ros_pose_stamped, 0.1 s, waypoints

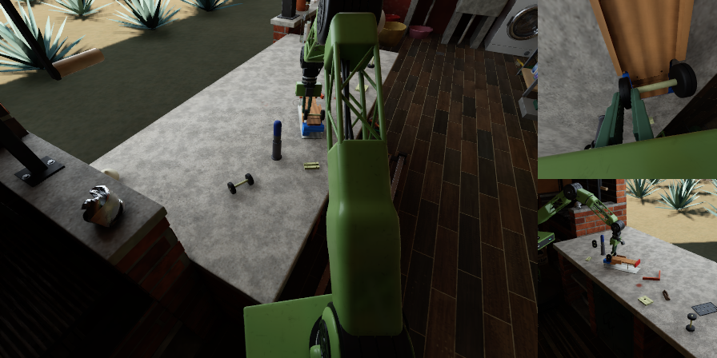R 972 -125 107, -19 4 -98, -15 -99 -1, 13. Base. Head -8 48. Camera 18 184 740, 66 -9 -74, -14 -99 0
pose: {position: {x: 0.9717, y: -0.1249, z: 0.1073}, orientation: {x: -0.992, y: 0.077, z: 0.098, w: 0.014}}
gripper: {position: 0.0133}
base: {forward: 0.0000, left: 0.0000, turn_left: 0.000}
head: {pan: -0.138, tilt: 0.838}

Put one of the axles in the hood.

pose: {position: {x: 0.9722, y: -0.1247, z: 0.0931}, orientation: {x: -0.992, y: 0.077, z: 0.098, w: 0.014}}
gripper: {position: 0.0000}
base: {forward: 0.0002, left: 0.0000, turn_left: 0.000}
head: {pan: -0.120, tilt: 0.839}
